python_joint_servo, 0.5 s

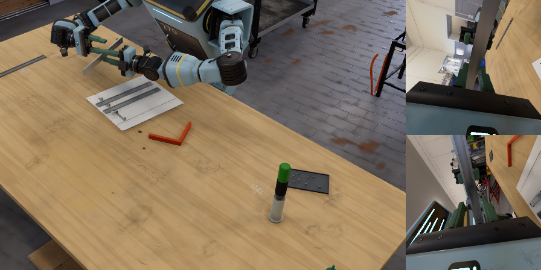R joints 80 34 -42 97 138 -70 24, 469 -51 1020, -34 94 0, 0 0 -100, 39. L joints 125 48 -108 121 -82 -14 -102, 504 9 1018, 34 -94 0, -1 0 -100, 24. Torso joints 354. Base. Camera 1497 1420 2036, -57 -52 -64, -69 73 3
right.servo_j([1.404, 0.590, -0.728, 1.685, 2.417, -1.222, 0.427])
right.gripper.move(0.039)
left.servo_j([2.187, 0.837, -1.879, 2.112, -1.429, -0.246, -1.789])
left.gripper.move(0.024)
torso.move(0.354)
base.move(0.000, 0.000, 0.000)

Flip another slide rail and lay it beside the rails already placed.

right.servo_j([1.399, 0.564, -0.746, 1.717, 2.385, -1.172, 0.447])
left.servo_j([2.186, 0.837, -1.879, 2.112, -1.429, -0.247, -1.789])
left.gripper.move(0.000)
